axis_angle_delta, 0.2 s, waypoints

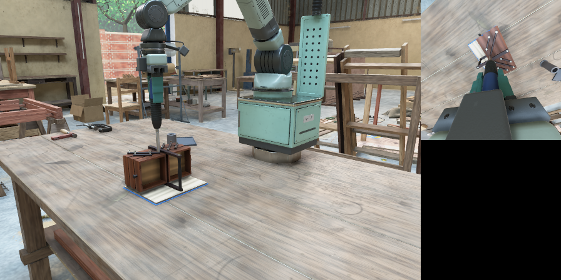R 516 -80 279, 0 0 -100, -32 -95 0, 31. Camera 1030 668 389, -68 -69 -26, -71 70 -1

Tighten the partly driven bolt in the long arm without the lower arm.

position: 0.0 0.0 0.4; rotation: 0.86 -0.03 0.51 0.1; gripper: 0.0
